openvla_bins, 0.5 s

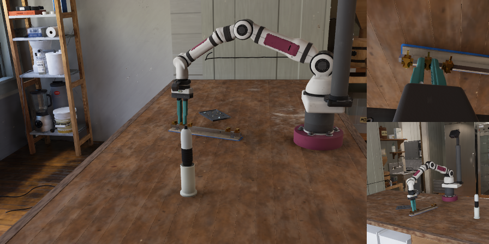R -4 -4 1550, 0 97 23, 90 10 -42, 11. Camera 516, -4 -95 -31

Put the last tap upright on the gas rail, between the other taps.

127 128 126 129 125 127 25
